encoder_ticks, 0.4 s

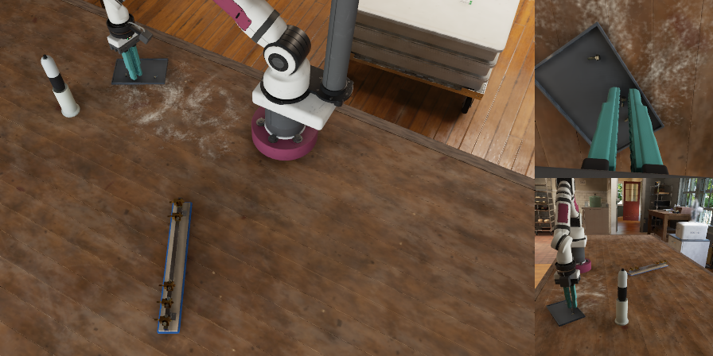R joints 89 52 85 -9 54 -8, 26 -452 785, 6 6 -100, 99 -15 5, 9. Camera 763 382 1848, -48 -27 -84, -49 87 -1
3057,2639,3015,1941,2667,1958,9

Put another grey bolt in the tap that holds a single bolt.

3056,2648,3018,1946,2653,1956,10
